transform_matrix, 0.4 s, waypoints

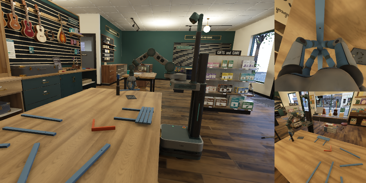R 646 98 53, 0 0 -100, 18 98 0, 22, tips 0 -21 156, 19 0 156, 0 19 156, -21 0 156. Base. Camera 275 1819 398, 16 -96 -21, -98 -18 4
matrix: -0.984 0.178 -0.003 0.646 0.178 0.984 0.001 0.098 0.003 0.000 -1.000 0.053; gripper: 0.022; thumb: 0.000 -0.021 0.156; index: 0.019 0.000 0.156; middle: 0.000 0.019 0.156; ring: -0.021 0.000 0.156
base: 0.000 0.000 0.000

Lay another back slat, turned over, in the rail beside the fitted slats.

matrix: -0.991 0.133 -0.003 0.523 0.133 0.991 0.000 0.077 0.003 -0.001 -1.000 0.138; gripper: 0.007; thumb: 0.000 -0.010 0.151; index: 0.001 0.000 0.147; middle: 0.000 0.004 0.147; ring: -0.004 0.000 0.148
